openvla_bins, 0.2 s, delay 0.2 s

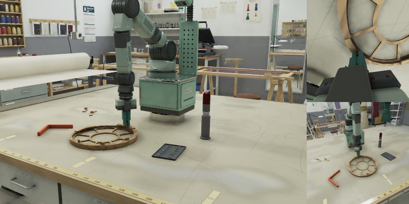R -133 104 1510, 0 98 22, -94 8 -34, 7. Camera 465, 0 -98 -22

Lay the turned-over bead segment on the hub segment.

127 128 128 128 128 128 0
